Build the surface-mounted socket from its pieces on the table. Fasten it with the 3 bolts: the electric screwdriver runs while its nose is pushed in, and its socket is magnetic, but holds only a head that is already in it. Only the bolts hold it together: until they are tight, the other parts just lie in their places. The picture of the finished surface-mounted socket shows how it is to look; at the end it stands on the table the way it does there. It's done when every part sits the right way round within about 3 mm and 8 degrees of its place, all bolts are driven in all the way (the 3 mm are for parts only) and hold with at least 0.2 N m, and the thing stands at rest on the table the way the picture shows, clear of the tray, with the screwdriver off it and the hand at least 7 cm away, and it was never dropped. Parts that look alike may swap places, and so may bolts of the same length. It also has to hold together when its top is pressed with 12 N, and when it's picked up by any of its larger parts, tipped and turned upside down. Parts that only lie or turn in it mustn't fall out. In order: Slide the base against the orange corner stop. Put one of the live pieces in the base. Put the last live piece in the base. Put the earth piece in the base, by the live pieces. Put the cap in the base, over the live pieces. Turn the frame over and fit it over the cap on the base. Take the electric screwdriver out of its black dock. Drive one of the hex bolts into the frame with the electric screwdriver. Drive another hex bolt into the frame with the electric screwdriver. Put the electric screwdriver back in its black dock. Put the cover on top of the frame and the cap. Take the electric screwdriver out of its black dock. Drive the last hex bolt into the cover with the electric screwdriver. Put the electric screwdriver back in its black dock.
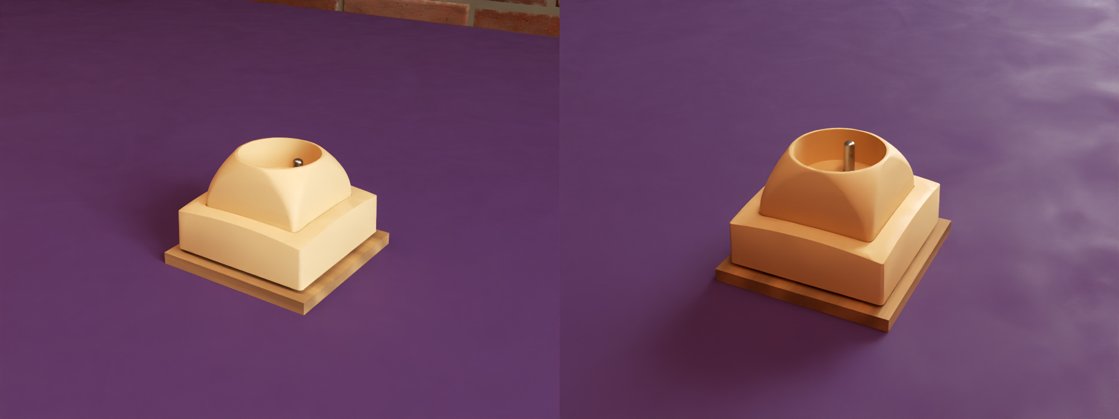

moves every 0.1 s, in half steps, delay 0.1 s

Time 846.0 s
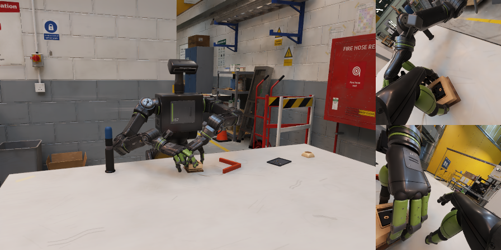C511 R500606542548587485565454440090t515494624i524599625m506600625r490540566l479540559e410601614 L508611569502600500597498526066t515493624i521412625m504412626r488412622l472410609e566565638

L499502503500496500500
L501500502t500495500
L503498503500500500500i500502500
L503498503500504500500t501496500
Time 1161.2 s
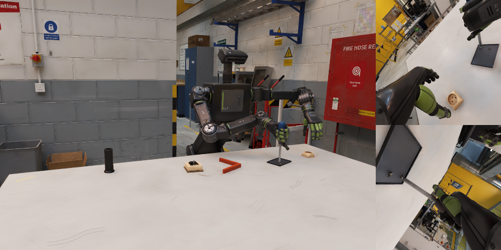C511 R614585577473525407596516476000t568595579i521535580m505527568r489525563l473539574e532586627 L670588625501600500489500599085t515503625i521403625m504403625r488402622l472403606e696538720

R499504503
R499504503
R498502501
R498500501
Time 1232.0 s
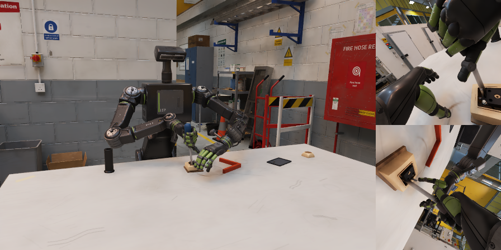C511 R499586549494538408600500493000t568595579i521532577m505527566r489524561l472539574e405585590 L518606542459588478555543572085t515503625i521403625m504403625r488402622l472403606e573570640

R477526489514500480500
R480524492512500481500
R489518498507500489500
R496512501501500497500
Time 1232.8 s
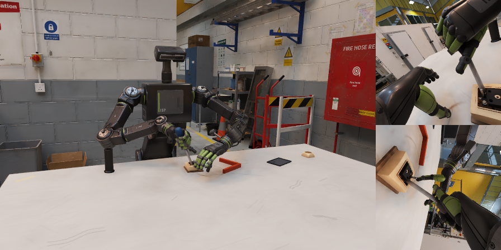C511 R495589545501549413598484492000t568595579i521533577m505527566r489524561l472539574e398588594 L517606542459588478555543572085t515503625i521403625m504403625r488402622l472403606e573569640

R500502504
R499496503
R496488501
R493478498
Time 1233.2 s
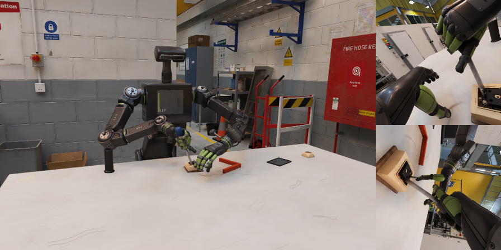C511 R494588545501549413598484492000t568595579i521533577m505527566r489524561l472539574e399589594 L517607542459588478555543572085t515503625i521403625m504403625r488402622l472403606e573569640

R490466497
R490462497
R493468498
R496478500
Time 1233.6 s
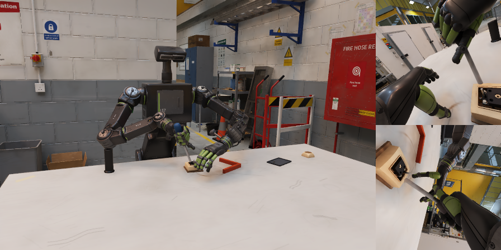C511 R493582544500548412599485492000t568595579i521533577m505527566r489524561l472539574e398586592 L518607542459588478555543572085t515503625i521403625m504403625r488402622l472403606e574569640

hold
hold
hold
hold
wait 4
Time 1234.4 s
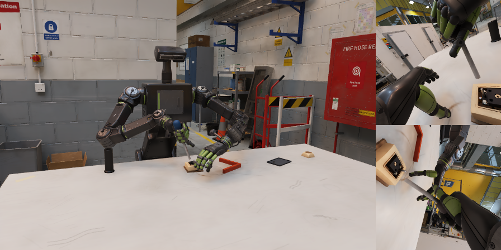C511 R492581544500548412599485492000t568595579i521533577m505527566r489524561l472539574e398585592 L518607542459588478555543572085t515503625i521403625m504403625r488402622l472403606e573569640

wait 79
R499496503
R500490504499500503500 L508494510502496499500
R498478505496500506500 L520490520503492497500
R500460511492500512500 L539482535506486493500
R502444516490500519500 L553476551511478490500
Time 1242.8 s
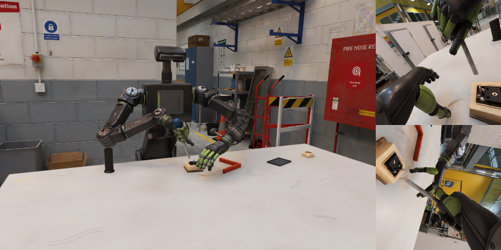C511 R492577545498545411599490493000t568595579i521533577m505527566r489524561l472539574e399583590 L522605546462590478551540576085t515503625i521403625m504403625r488402622l472403606e579566644

R506430521485500523500 L567470560515472488500
R506424521482500526500 L572470563517470487500
R503424520484500525500 L574472562517468487500e545436558
R499430515485502523500 L572472563517468487500
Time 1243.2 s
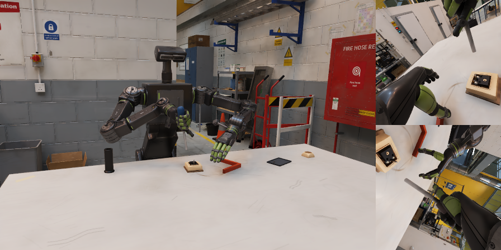C511 R493561548491532406600507493000t568595579i521533577m505527566r489524561l472539574e407574582 L538600559476595481536526590085t515503625i521403625m504403625r488402622l472403606e591552657

R499444513487502518500 L572470563517468487500
R500462511492500512500 L572472561517470487500
R498478507498500505500 L574470560517470487500
R496490501 L572468563517468487500
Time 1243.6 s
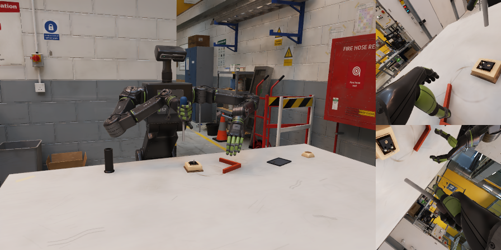C511 R493552550488524404598516492000t568595579i521533577m505527566r489524561l472539574e412568579 L555594573489599488515513598085t515503625i521403625m504403625r488402622l472403606e597545671

L570470562517470487500
R498496501500500500500 L566474557517472487500
L551480545514478491500
L533486532510484492500
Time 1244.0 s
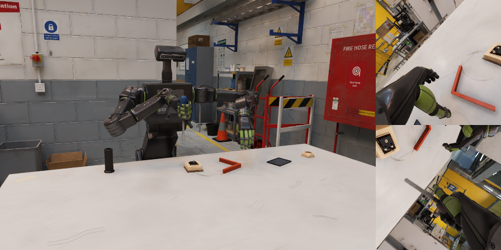C511 R493552550488524404598516492000t568595579i521533577m505527566r489524561l472539574e412567579 L570589585498600497495502600085t515503625i521403625m504403625r488402622l472403606e599541681

L517490517
hold
L498498501502500499500
hold
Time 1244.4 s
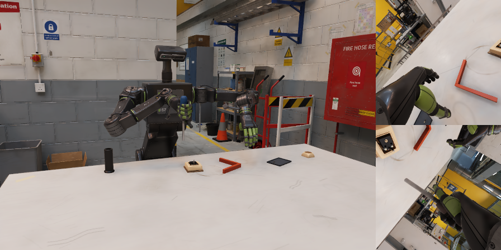C511 R493552550488524404598516492000t568595579i521533577m505527566r489524561l472539574e412567579 L572588587500600500491500600085t515503625i521403625m504403625r488402622l472403606e599540682

hold
B499498500
B496492500
B490483500
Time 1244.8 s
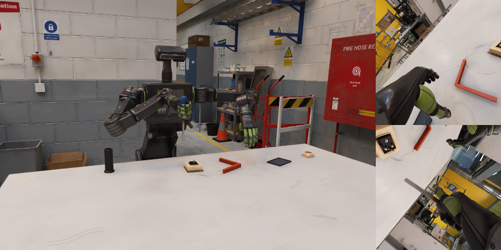C511 R492552550488524404598517492000t568595579i521533577m505527566r489524561l472539574e410567579 L571588587500600500491500600085t515503625i521403625m504403625r488402622l472403606e598540682

B485473500
B480463500
B475455501
L496496501 B472450501
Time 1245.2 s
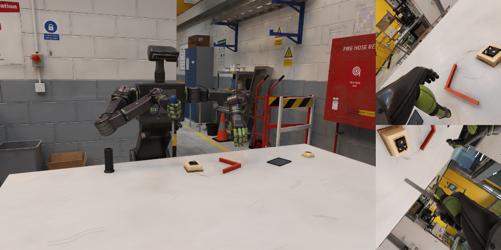C511 R475552553488524404598516492000t568595579i521533577m505527566r489524561l472539574e393567582 L554588590500600500491500600085t515503625i521403625m504403625r488402622l472403606e581540685

B470446501
B469443500
B468441501
B468442501
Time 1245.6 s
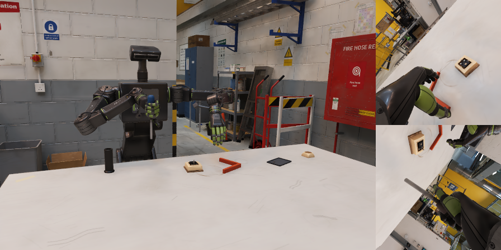C511 R448552557488524404598516492000t568595579i521533577m505527566r489524561l472539574e366567586 L527588594500600500491500600085t515503625i521403625m504403625r488402622l472403606e553540689

B469444501
B471449500
B475454500
B479461500
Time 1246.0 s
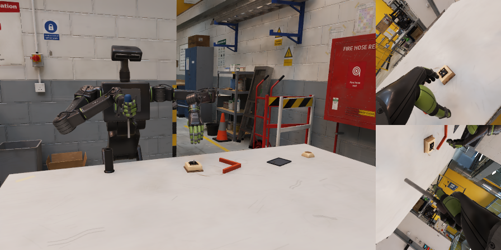C511 R422552561489524404598516492000t568595579i521533577m505527566r489524561l472539574e341567590 L501588598501600500491500600085t515503625i521403625m504403625r488402622l472403606e528540693

B483470501
B488479500
B494489500
hold
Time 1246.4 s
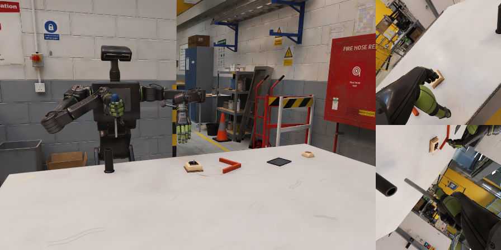C511 R410552563489524404598516492000t568595579i521533577m505527566r489524561l472539574e330567591 L489588600501600500491500600085t515503625i521403625m504403625r488402622l472403606e517540695

hold
hold
hold
hold
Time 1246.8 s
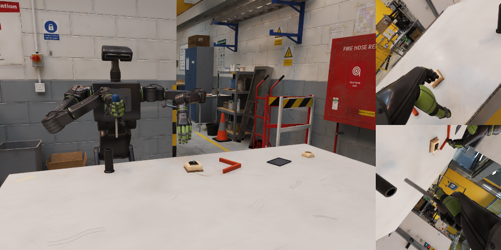C511 R412552563489524404598516492000t568595579i521533577m505527566r489524561l472539574e330567591 L491588600500600500491500600085t515503625i521403625m504403625r488402622l472403606e517540695

hold
hold
hold
hold
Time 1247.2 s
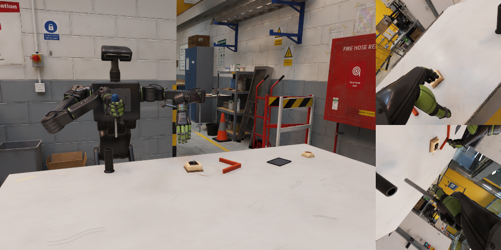C511 R412552563489524404598516492000t568595579i521533577m505527566r489524561l472539574e330567591 L490588600500600500491500600085t515503625i521403625m504403625r488402622l472403606e517540695

hold
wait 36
R495498498
R494500489
R490502478
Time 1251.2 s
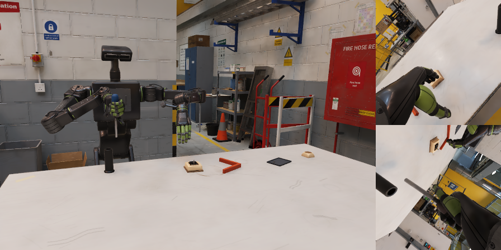C511 R411552562489524404598516492000t568595579i521533577m505527566r489524561l472539574e329567591 L490588600500600500491500600085t515503625i521403625m504403625r488402622l472403606e517540695

R486506467
R485508459
R483508455
R483508455501500497500
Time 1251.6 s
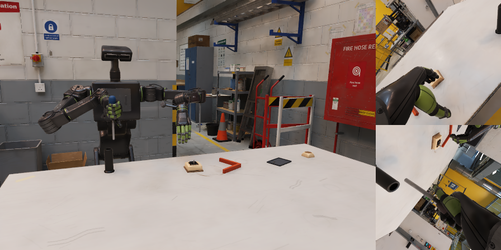C511 R409554554488524404598516492000t568595579i521533577m505527566r489524561l472539574e324568592 L490588600500600500491500600085t515503625i521403625m504403625r488402622l472403606e517540695

R485512459
R486518469
R489524481
R495528491
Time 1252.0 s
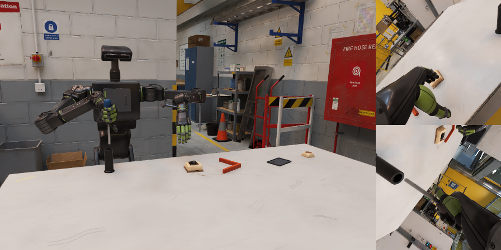C511 R406558546488524404598515492000t568595579i521533577m505527566r489524561l472539574e319569594 L490588600500600500491500600085t515503625i521403625m504403625r488402622l472403606e517540695

R497532497
R498538501
R499542503
R499546503
